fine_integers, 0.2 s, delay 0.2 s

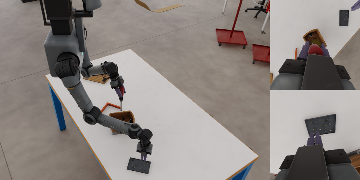R 492 -476 864, -1 -4 -100, -96 27 -1, 8. L 358 -85 1081, 36 -22 -91, -51 -86 1, 40. Base. Camera 341 -1472 2277, 6 76 -64, 100 -6 3
49157,-47585,86394,18761,-24823,465,756,35762,-8461,108091,28517,-7694,6228,3973,0,0,0

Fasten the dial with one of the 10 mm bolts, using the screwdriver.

45599,-50764,82448,18516,-24602,823,879,35744,-8457,108173,28518,-7692,6234,31,0,1,0
